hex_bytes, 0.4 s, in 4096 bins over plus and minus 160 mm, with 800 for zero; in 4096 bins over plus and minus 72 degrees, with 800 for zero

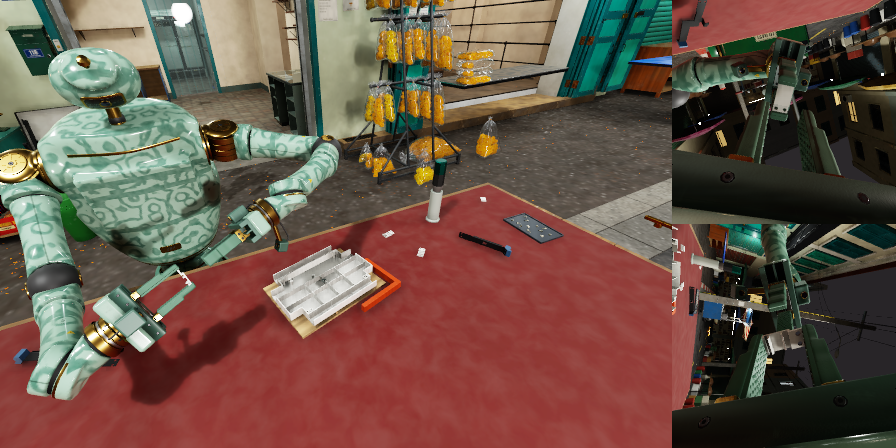R -310 386 416, 69 -26 68, -51 -84 19, 35. L -264 372 458, -68 26 -68, 52 -48 -70, 28. Base. Camera 598, -3 55 83, 100 5 0

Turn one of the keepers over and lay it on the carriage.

800800800800800800C607F97EC8EB7FB7C5804BDC800800800
